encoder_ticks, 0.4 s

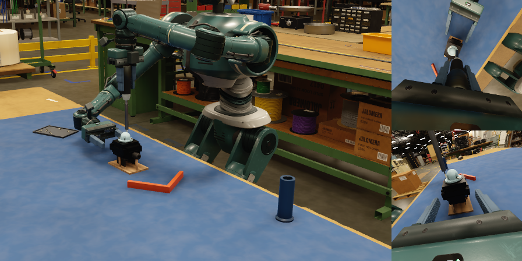R joints 37 31 -57 76 -45 57 -97, 459 -8 826, -6 99 -13, 100 6 0, 84. L joints 99 22 -83 95 -81 99 -5, 439 44 1023, 0 0 -100, -98 -18 0, 34. Torso joints 357. Base. Camera 1268 1432 1377, -60 -74 -30, -78 62 2
2468,2398,1404,2915,1535,2696,944,84,3174,2294,1100,3130,1128,3171,1988,34,357,0,0,2048

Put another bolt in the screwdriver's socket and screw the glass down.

2470,2349,1386,2899,1512,2661,948,84,3170,2295,1097,3133,1125,3168,1989,0,357,0,0,2048
